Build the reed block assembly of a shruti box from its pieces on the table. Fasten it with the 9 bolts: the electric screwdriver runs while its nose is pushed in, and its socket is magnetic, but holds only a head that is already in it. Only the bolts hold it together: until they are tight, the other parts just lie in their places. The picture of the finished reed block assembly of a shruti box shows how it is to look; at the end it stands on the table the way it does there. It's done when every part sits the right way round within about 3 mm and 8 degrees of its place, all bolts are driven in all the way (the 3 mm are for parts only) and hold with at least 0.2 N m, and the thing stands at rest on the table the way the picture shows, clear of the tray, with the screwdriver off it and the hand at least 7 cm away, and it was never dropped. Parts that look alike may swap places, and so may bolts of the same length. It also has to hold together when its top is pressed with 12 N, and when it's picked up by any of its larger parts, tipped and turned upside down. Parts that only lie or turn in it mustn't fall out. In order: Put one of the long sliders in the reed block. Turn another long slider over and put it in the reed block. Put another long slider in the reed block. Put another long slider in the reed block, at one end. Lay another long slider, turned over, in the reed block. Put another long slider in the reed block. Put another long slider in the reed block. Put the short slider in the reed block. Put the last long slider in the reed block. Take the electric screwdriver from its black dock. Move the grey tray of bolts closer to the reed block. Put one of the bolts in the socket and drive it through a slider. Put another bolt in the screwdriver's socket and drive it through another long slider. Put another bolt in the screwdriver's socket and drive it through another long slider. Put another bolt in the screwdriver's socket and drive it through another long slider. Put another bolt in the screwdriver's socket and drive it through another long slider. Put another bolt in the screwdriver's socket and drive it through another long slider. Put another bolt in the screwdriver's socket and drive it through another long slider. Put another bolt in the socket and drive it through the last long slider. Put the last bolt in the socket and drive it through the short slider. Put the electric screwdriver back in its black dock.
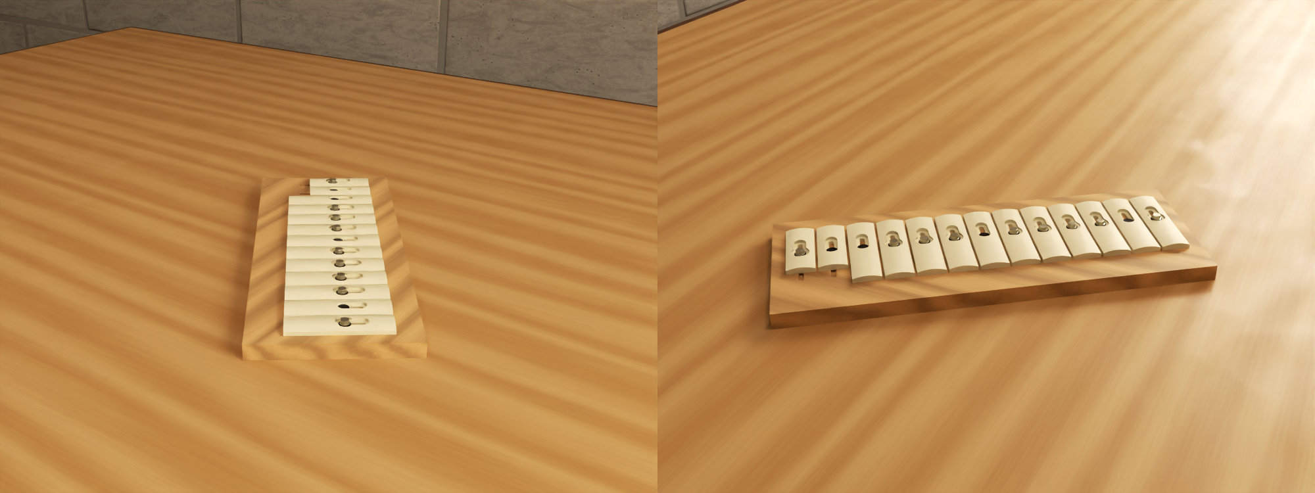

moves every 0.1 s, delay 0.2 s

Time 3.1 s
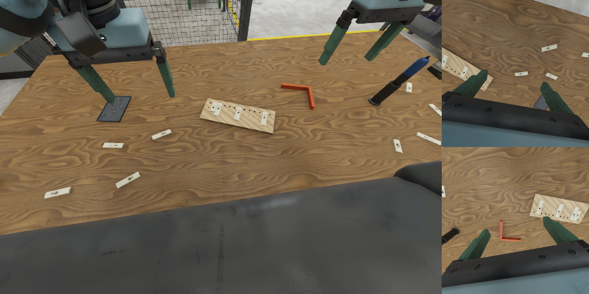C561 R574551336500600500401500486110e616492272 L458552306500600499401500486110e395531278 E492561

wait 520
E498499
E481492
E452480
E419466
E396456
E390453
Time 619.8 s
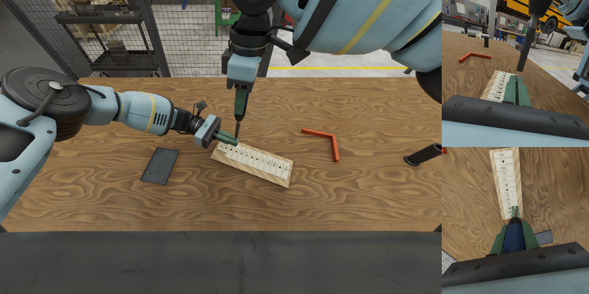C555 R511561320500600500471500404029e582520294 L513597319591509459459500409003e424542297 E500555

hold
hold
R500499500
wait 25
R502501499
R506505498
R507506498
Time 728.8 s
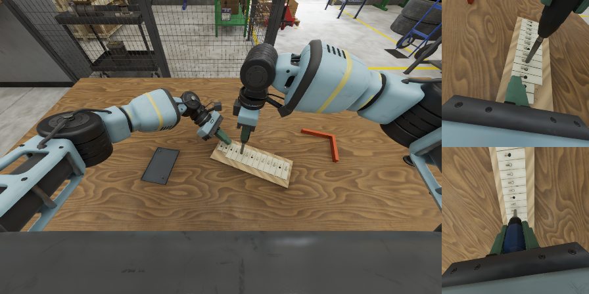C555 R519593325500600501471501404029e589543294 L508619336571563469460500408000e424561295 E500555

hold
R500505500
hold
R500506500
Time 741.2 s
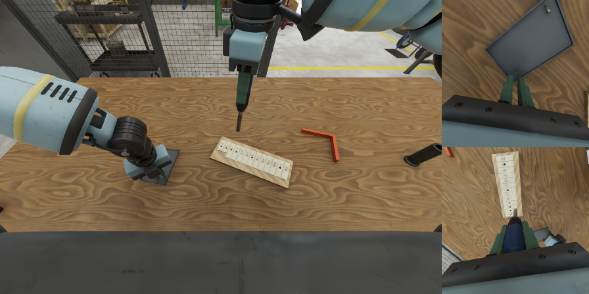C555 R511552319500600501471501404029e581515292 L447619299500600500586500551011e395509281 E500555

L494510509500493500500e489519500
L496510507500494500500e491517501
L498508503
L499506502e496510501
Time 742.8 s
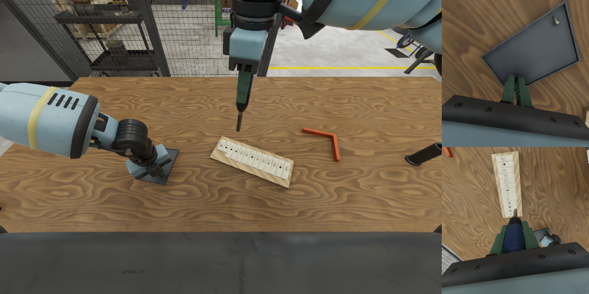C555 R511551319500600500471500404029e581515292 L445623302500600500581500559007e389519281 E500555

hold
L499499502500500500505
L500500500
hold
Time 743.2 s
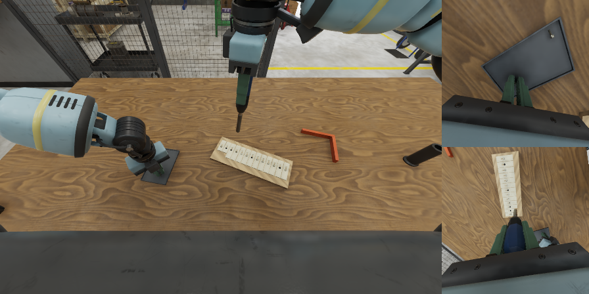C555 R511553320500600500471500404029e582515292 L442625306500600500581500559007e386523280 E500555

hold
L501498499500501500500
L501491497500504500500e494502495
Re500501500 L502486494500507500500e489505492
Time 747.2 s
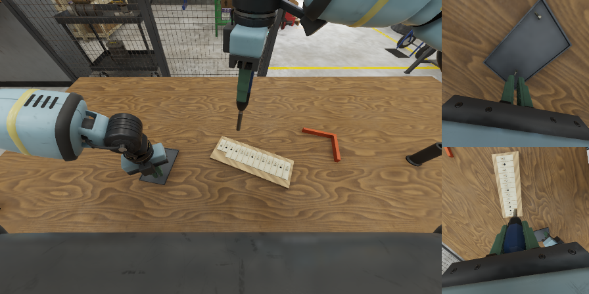C555 R511550319500600500471500404029e581513292 L444618301500600500593500536008e381525276 E500555

L500506500
hold
L500500501500500500503
L500500501500500500503
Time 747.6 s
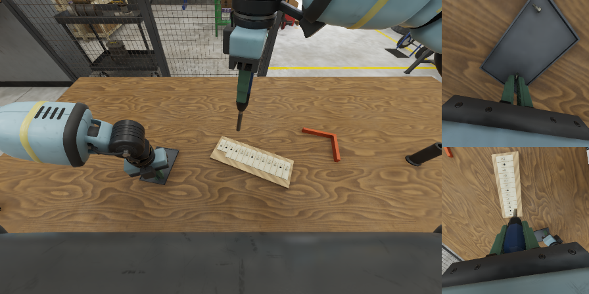C555 R511551319500600500471500404029e581515292 L444623301500600500595500530008e380533276 E500555

L500500500500500500497
hold
hold
hold
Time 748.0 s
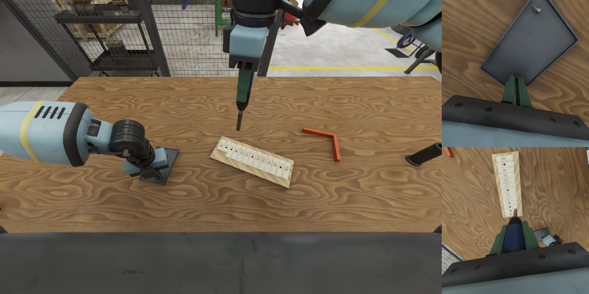C555 R511550319500600501471501404029e581514292 L444623301500600500595500530005e380533276 E500555

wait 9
L500501501
L500501503
L499501504
hold
L500501502
L500501501500500500497
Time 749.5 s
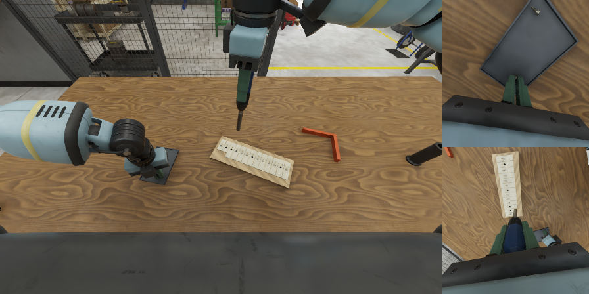C555 R511550319500600501471501404029e581514292 L444623302500600500595500530005e380533276 E500555

hold
L500502500
hold
hold
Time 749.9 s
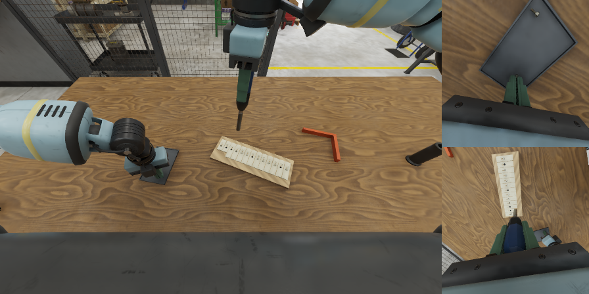C555 R511550319500600501471501404029e581514292 L444623302500600500595500530001e380533276 E500555

L500502500500500500509
hold
hold
L499502499500500500509
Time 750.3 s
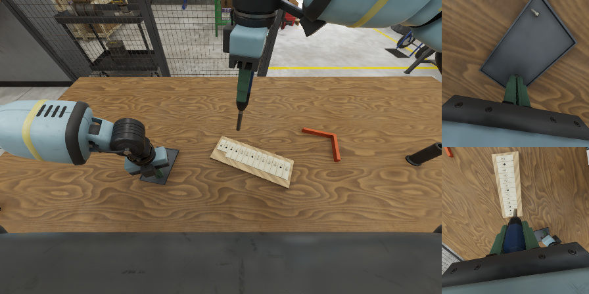C555 R511550319500600501471501404029e581514292 L444623302500600500595500530002e380533276 E500555

hold
hold
hold
hold
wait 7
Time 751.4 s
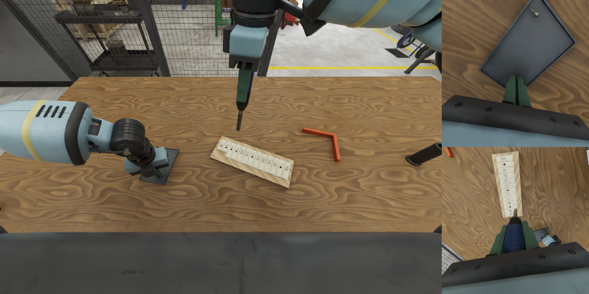C555 R511550319500600501471501404029e581514292 L444623302500600501595500530003e380533276 E500555

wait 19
L499494500
L500482500
R500499500 L505470503505509500500
L511464507513522502500
L516462509518530502500e501477497
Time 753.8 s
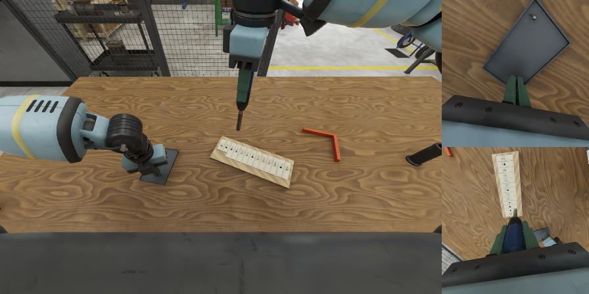C555 R511550319500600501471500404029e581514292 L445616302500600503597499525003e379529275 E500555

L519461511520533501500
L520463512519533498500
L521466511518533495500
L524467513518533492500e485495481
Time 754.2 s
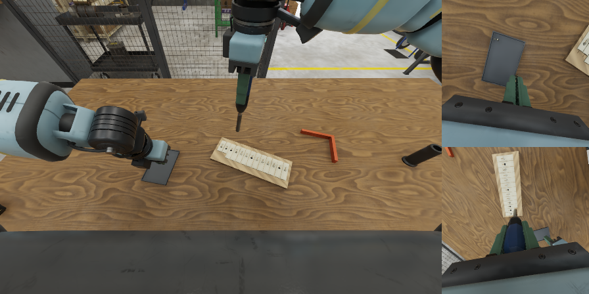C555 R511553320500600500471500404029e581516293 L453602308508595530597500476003e377524273 E500555

L529472514518534490500
L533478512515532488500
L535482512513530487500e496504497
L533490510510527487500
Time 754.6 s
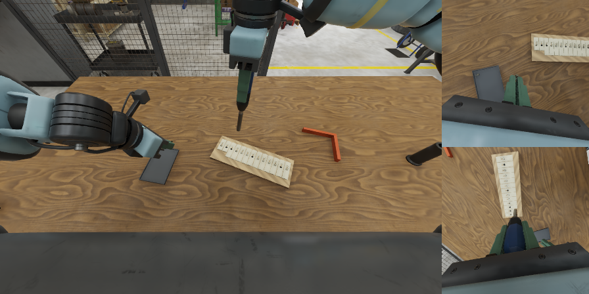C555 R511550319500600501471501404029e581515292 L463587312536583542577500436003e373520267 E500555

L529494508507523488500e505502506
L527495506506521489500e509497509
L524497506505519489500
L520499506503516490500e504522511
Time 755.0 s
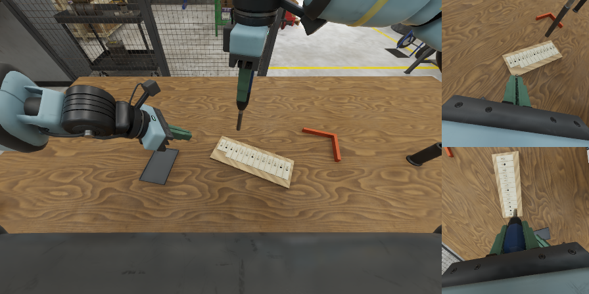C555 R511550319500600500471500404029e581514292 L477582315565568533546499411003e374521267 E500555

L518501506503515491500e501539510
Re500500500 L518501506503515491500
L520504504502518490500
L522503505502520488500
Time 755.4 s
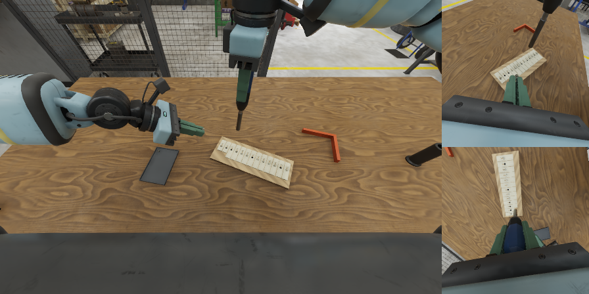C555 R512551319500600500471500404029e581515292 L487582319582555516520498402003e377534273 E500555

L522510503500522487500
L524511503500524486500
L525515502498526485500
L522517501497524485500
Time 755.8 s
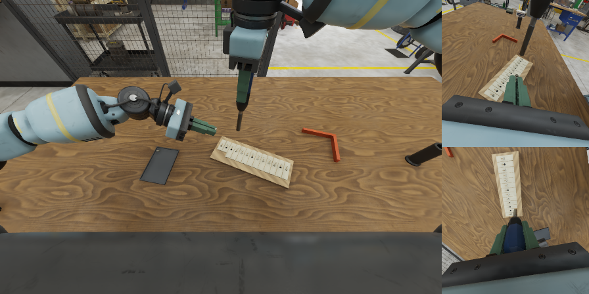C555 R511551319500600501471501404029e581515292 L496585321591540492492499400003e383552278 E500555

L518517501496522487500
R500504500 L517516500496521489500
R501513500 L518515497495519490500
R502519500 L518512493496515493500
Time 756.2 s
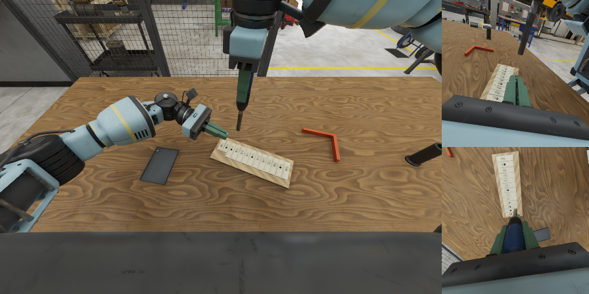C555 R511551319500600501471501404029e581515292 L505592322588519457456499410003e404569285 E500555

R501519500 L517506490498508497500
R499514499 L512502491
R499506499
L500500499
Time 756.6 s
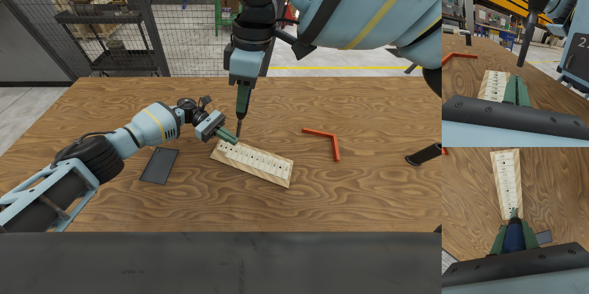C555 R512559319500600500471500404029e583519293 L512595318580509441441500419003e424574289 E500555

hold
hold
hold
hold
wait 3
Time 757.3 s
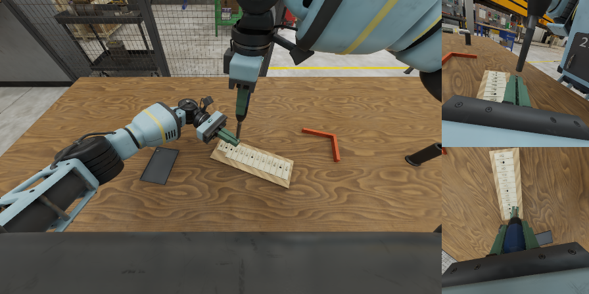C555 R512560319500600501471501404029e583520293 L513596318580509441441500419003e424575289 E500555

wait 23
R501501499
R503505497
R504507496
R503505498
R501504500
R500503500
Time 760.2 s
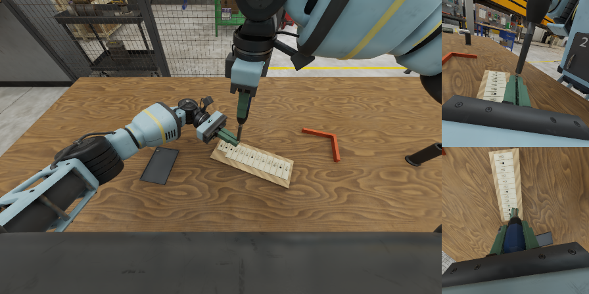C555 R513562318500600501471501404029e584521293 L513596318580509441441500419003e424575289 E500555

R500503500
R500505499e501500500
R499507499
R499507499 L501497500
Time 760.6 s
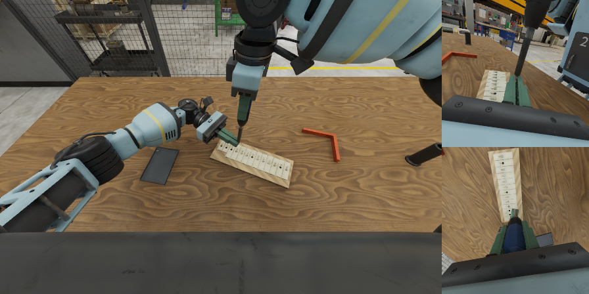C555 R513563318500600501471501404029e585522293 L513596318580510441441500419003e424575289 E500555

hold
R500504499499500500500
hold
hold
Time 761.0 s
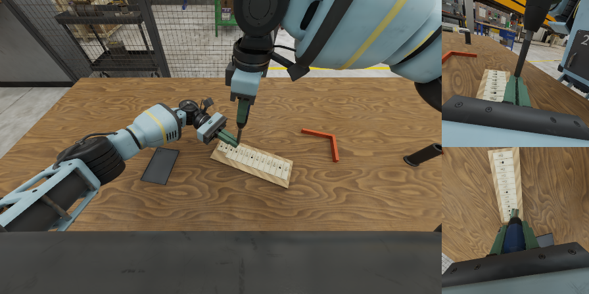C555 R513566318500600501471501404029e585523293 L513597318580510441441500419003e425575289 E500555

R500502499
R500499500
R499498500
hold
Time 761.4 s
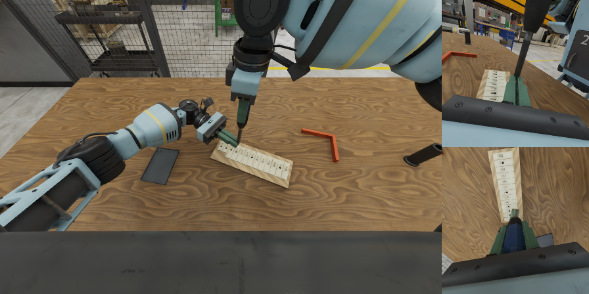C555 R513566318500600501471501404029e585523293 L513597318580510441441500419003e425575289 E500555

hold
hold
hold
hold
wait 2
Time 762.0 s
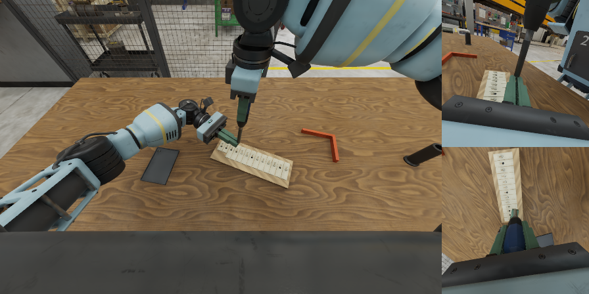C555 R513565319500600501471501404029e585522293 L513597318580510441441500419002e425575289 E500555

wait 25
L500499500499500499515
R500501499 L501500500499500499510
R501501500 L501500500500500500500
hold
hold
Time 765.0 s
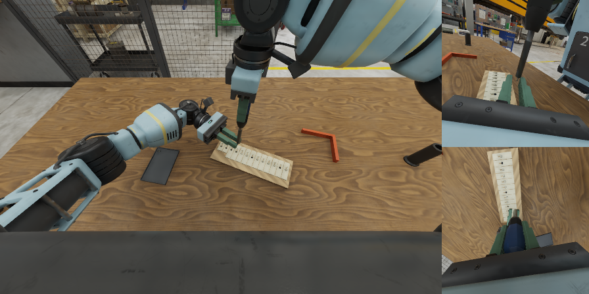C555 R513565318500600500471500404029e585523293 L513597318580509441441500419012e425575289 E500555

R500499500
R500497501 L499500500
L492501506
R499498500 L484503513500499500497
L484507517503495505509
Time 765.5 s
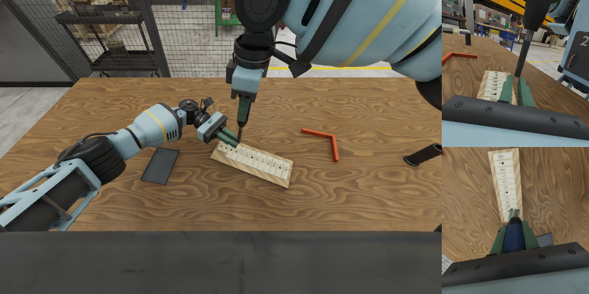C555 R513565319500600500471500404029e585523293 L513597319580509441441500419012e425575289 E500555

R500499501 L488512519507491511497
R500508505 L492517520510487516500
R500521510 L495521520510484519500
R499531514 L496521521509483521506
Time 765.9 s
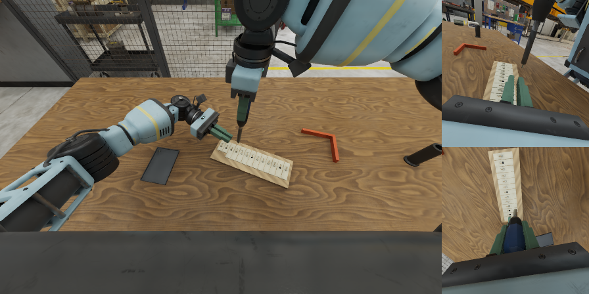C555 R513565319500600500471500404029e585523293 L507601326584522451449500414001e422573290 E500555

R498535517 L496522521509483522497
R499531514 L496520517507486519497
R501527510e499511502 L495518513504488515500
R501521506 L496517508503492510500e499490503
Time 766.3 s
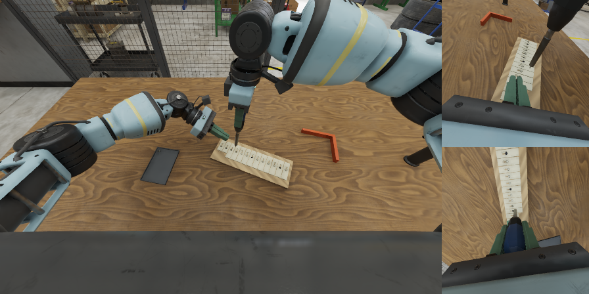C555 R512580326500600500471500404029e583532295 L505612336580556479474500403000e411564290 E500555

R501515502e500508500 L498516502
R500507501 L500509502
L499512498
L500503500
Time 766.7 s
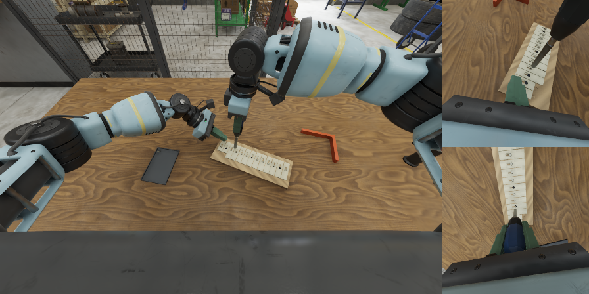C555 R513588328500600500471500404029e583534296 L504618338576564486481500402000e411562291 E500555

L500503499
L500503499
hold
hold
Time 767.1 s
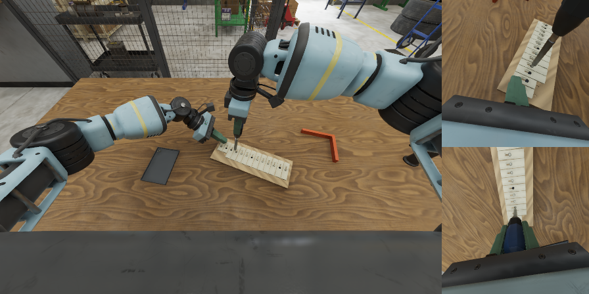C555 R513589328500600500471500404029e583535296 L504620338576563486481501402000e412564291 E500555

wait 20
R502501499
R504503498
R503504498
R501503499
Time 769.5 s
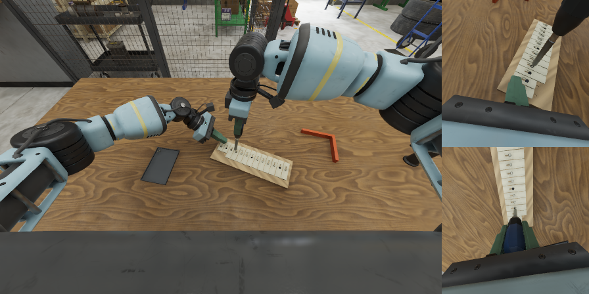C555 R513589328500600500471500404029e583536296 L504620338576563486481501402000e412564291 E500555

R500502500
R500501500
R500502500
R500503500
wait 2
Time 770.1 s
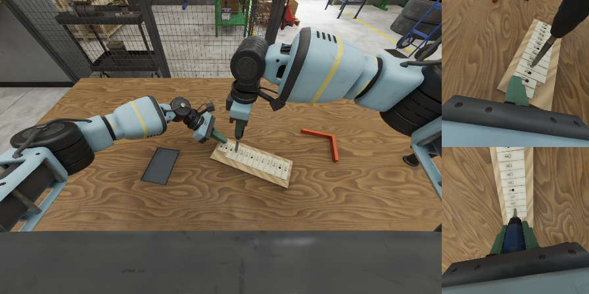C555 R514590327500600501471501404029e584536295 L504620338576563486481501402000e412564291 E500555

hold
R500503500
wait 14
R500501501
R500499501
R500499501 L499503500
hold
hold
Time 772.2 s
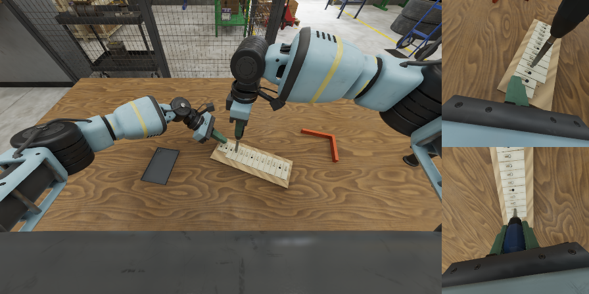C555 R514590327500600500471500404029e584536295 L504620338576563486481501402000e412564291 E500555

R500500500
R500501500
R501502500
R500502500
R500501500
hold
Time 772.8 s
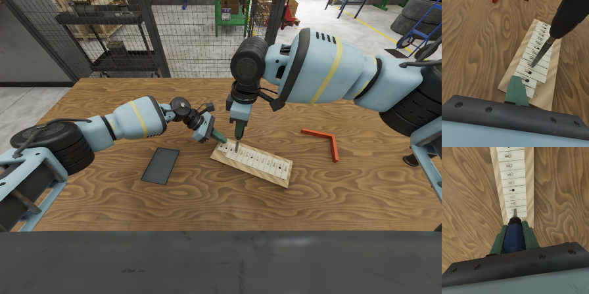C555 R514591327500600500471500404029e584537295 L504620338576563486481501402000e412564291 E500555

R500500500
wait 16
R500500500
R501501500
R501502500
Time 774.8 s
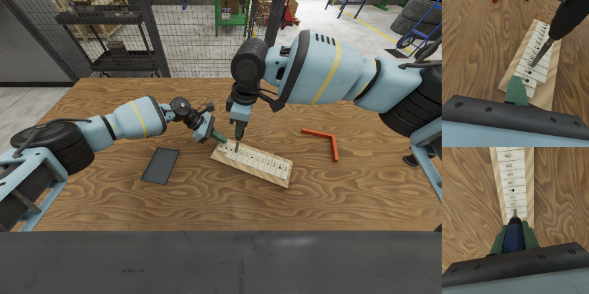C555 R514591327500600500471500404029e584537295 L504620338576563486481501402000e412564291 E500555

hold
R500502501
hold
hold
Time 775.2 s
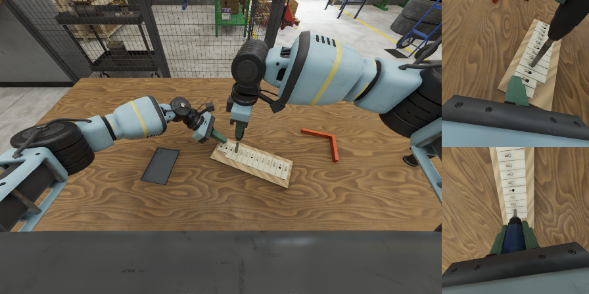C555 R514592327500600500471500404029e585537295 L504620338576563486481501402000e412564291 E500555

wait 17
R501504501
hold
R500504501
R500505501
hold
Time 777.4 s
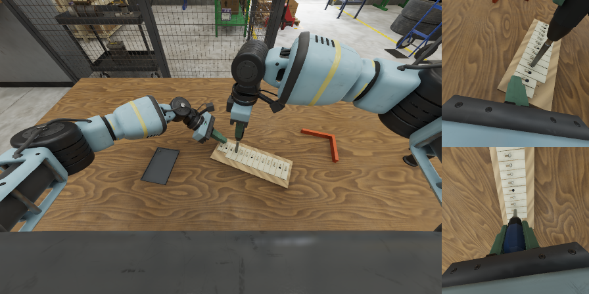C555 R514592328500600500471500404029e585538295 L504620338576563486481501402000e412564291 E500555

hold
R501505501
hold
hold
